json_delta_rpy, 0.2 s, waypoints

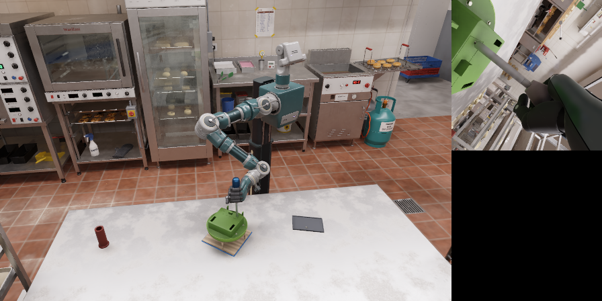R 294 -588 232, -48 -87 -13, 87 -47 -15, 0, tips 35 63 103, 20 36 69, 5 35 69, -9 31 65, -22 30 63. Base. Camera 1152 -1187 1069, -70 51 -50, 60 80 -2

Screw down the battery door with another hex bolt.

{"arm": {"position": {"x": -0.1, "y": 0.6, "z": -2.8}, "rotation": {"roll": -0.4, "pitch": 0.6, "yaw": 0.0}, "thumb": {"thumb_x": -1.1, "thumb_y": 2.3, "thumb_z": -1.3}, "index": {"index_x": 0.9, "index_y": 9.0, "index_z": -14.0}, "middle": {"middle_x": 0.0, "middle_y": 11.9, "middle_z": -9.1}, "ring": {"ring_x": -1.5, "ring_y": 12.9, "ring_z": -10.7}, "little": {"little_x": 0.2, "little_y": 9.9, "little_z": -14.2}}, "base": {"forward": 0.0, "left": 0.1, "turn_left": 0.0}}
